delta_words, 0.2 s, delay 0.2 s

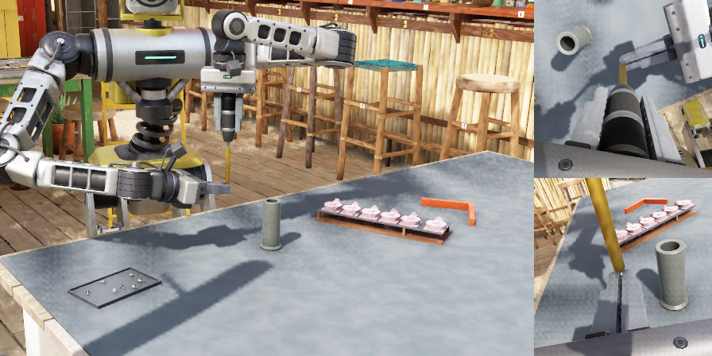R -83 457 1444, 83 19 53, 54 0 -84, 1. L -74 319 1448, 0 100 0, -100 0 6, 30. Base. Camera 589, 1 29 96, 100 -2 0

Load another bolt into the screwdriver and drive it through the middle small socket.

R right 0 tipaway 0 close 1 L right 1 away 1 ccw 35 close 30 B500500500
